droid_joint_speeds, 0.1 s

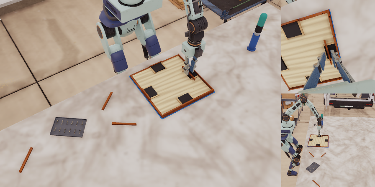R joints -10 43 -7 107 9 31 1, 503 41 49, 0 0 -100, 5 100 0, 23. Torso joints 354. Base. Camera 1209 -714 1099, -53 34 -78, 56 83 -1

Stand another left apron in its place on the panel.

[0.01, 0.08, 0.02, -0.03, -0.01, -0.05, -0.03, 0.87, 0.000, 0.000, 0.000, 0.00]
